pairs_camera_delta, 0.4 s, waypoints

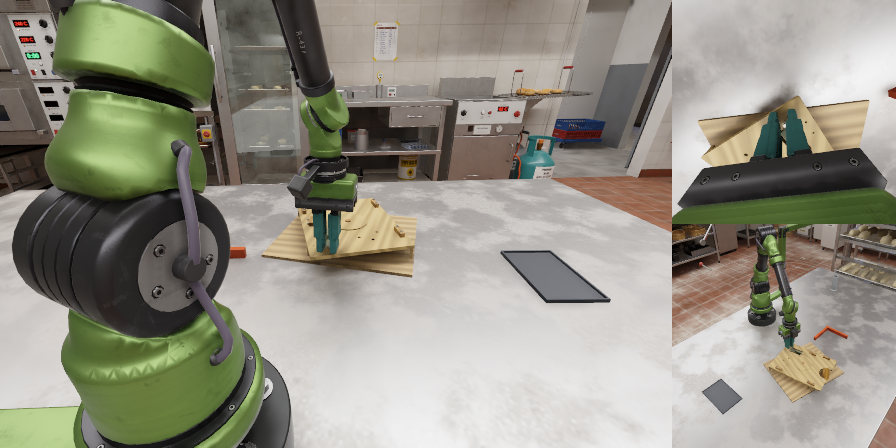R -15 34 548, 1 90 43, -98 -8 19, 13. Camera 314, -1 -90 -43

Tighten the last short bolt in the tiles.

position x=+2 y=+1 z=-1 rotation rx=-0.2 ry=-13.3 rz=-6.3
